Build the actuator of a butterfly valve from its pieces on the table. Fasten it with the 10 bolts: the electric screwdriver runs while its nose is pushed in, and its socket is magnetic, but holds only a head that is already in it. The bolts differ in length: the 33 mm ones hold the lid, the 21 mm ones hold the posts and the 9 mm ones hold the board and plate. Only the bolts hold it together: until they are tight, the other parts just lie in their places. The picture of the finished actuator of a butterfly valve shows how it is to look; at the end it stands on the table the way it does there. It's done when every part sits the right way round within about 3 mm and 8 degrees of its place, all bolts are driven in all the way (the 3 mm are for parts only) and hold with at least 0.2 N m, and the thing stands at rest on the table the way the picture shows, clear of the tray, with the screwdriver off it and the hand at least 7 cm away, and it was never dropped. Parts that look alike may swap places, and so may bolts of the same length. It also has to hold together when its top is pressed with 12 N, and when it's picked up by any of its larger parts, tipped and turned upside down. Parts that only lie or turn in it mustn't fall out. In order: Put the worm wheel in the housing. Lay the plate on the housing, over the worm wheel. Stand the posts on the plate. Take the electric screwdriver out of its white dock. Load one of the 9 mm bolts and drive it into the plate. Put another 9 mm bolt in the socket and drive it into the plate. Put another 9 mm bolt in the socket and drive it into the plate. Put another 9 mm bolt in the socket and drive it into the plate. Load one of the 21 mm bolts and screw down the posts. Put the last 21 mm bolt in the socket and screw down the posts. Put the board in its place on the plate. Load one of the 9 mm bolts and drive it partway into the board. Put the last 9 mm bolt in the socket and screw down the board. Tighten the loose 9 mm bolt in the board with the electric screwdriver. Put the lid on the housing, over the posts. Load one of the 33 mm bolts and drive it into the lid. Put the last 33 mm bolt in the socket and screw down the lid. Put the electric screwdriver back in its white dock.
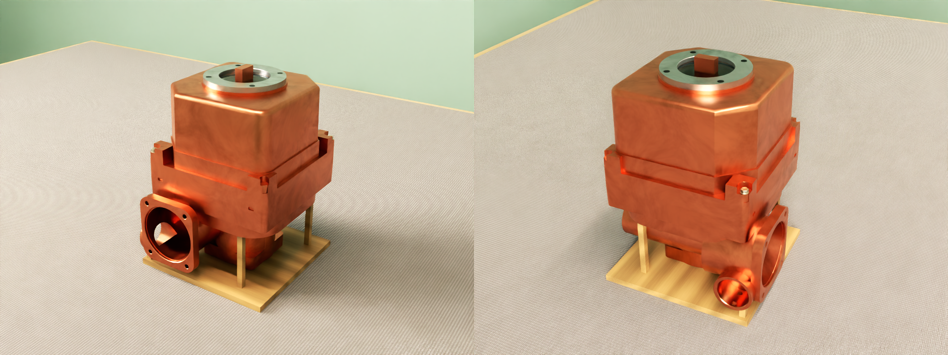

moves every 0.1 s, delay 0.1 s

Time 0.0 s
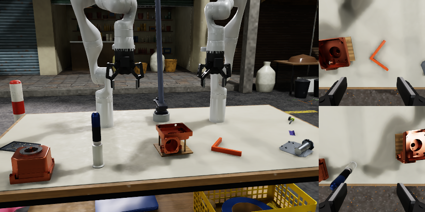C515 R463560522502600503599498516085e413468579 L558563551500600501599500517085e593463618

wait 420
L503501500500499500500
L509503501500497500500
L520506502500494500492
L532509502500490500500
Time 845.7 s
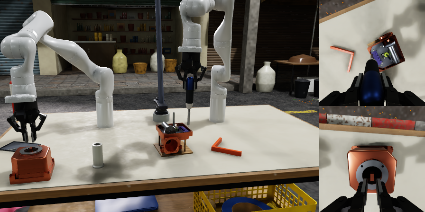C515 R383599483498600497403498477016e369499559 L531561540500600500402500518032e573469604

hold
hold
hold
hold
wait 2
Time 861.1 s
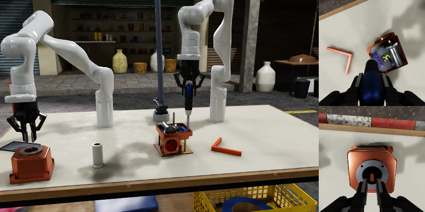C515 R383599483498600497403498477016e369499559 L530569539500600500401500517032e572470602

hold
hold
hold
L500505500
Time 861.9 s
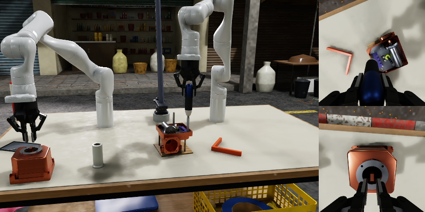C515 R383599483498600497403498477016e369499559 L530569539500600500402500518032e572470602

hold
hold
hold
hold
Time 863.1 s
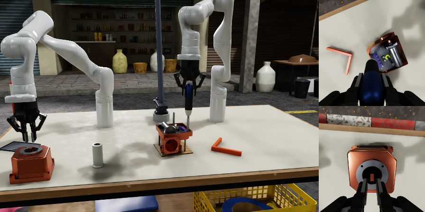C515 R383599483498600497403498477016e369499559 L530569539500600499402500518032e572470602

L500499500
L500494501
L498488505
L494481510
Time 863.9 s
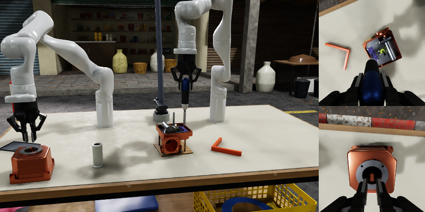C515 R383599483498600497403498477016e369499559 L525563548500600500402500518032e572467609

L489503517
L495507507
L499505501
hold
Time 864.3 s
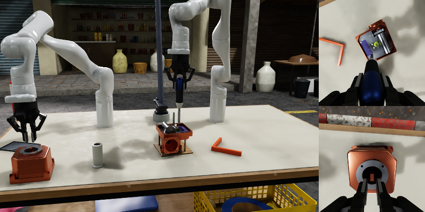C515 R383599483498600497403498477016e369499559 L521565554500600499402500518032e571466611

hold
hold
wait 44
L500501500
L501503499
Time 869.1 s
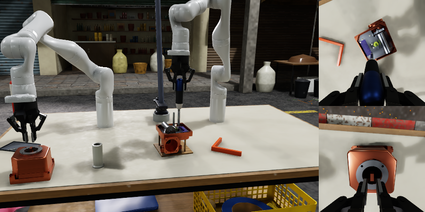C515 R383599483498600497403498477016e369499560 L521565554500600500402500518032e571466611

L501504498
L501504498
L500505499
L500505500
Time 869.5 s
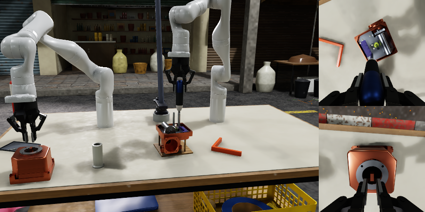C515 R383599483498600497403498477016e369499559 L521567553500600500402500518032e571467610

L500499500
hold
hold
hold
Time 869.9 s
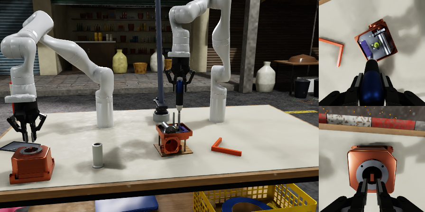C515 R383599483498600497403498477016e369499559 L521567553500600500402500518032e571467610

hold
hold
hold
hold
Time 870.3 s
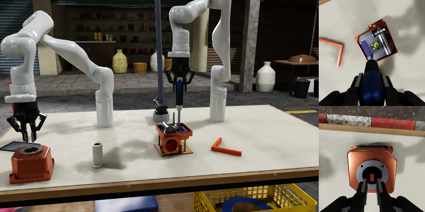C515 R383599483498600497403498477016e369499559 L521567553500600500402500518032e571467610

hold
hold
hold
hold
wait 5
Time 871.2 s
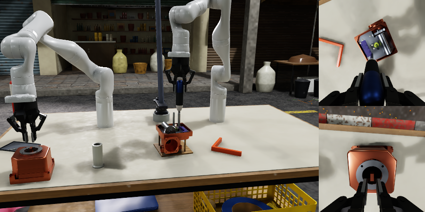C515 R383599483498600497403498477016e369499559 L521567553500600500402500518032e571467610

hold
hold
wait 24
L500501500
L500503500
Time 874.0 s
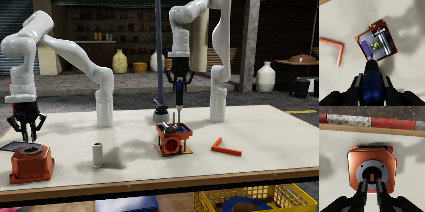C515 R383599483498600497403498477016e369499559 L521567553500600500402500518032e571467610

L500505500
L500506500
L500506500
hold
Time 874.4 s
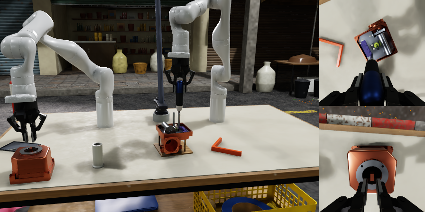C515 R383599483498600497403498477016e369499559 L521568553500600500402500518032e570467610

L501505500
hold
hold
L500504500
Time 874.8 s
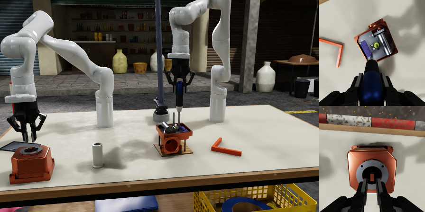C515 R383599483498600497403498477016e369499559 L521568553500600500402500518032e571467609

L500505500
hold
hold
hold
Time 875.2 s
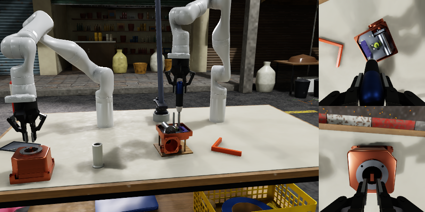C515 R383599483498600497403498477016e369499559 L521568553500600500402500518032e570467609

L501505500
hold
hold
hold
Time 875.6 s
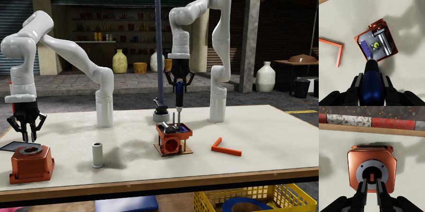C515 R383599483498600497403498477016e369499559 L521569553500600500402500518032e570467609

hold
hold
hold
hold
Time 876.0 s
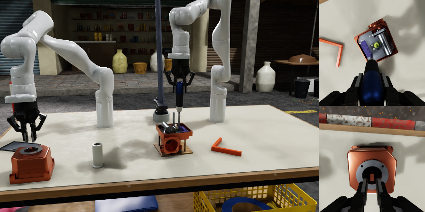C515 R383599483498600497403498477016e369499559 L521569553500600500402500518032e570467609

hold
hold
hold
hold
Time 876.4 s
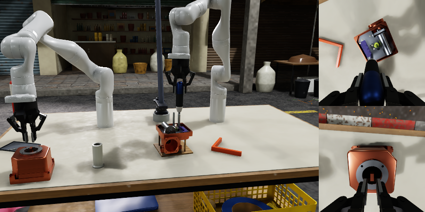C515 R383599483498600497403498477016e369499559 L521569553499600500401499517032e571467609

L500505500
hold
hold
hold
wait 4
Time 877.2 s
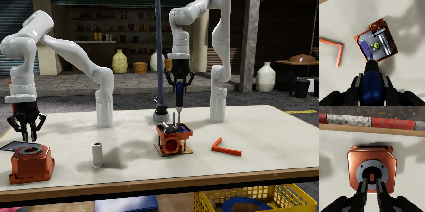C515 R383599483498600497403498477016e369499559 L521569553500600500402500518032e570467609

hold
hold
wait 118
R500502500 L500502500
R500506501 L500496499
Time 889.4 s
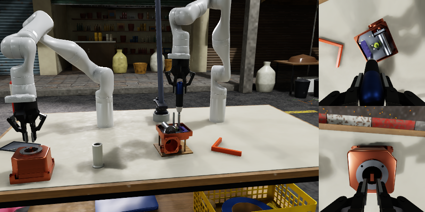C515 R383599483498600497403498477016e369499559 L521569553500600500402500518032e570467609

R500511501 L500488500
R500515501 L500476500
R499516501 L500463500
R499515501 L499462500
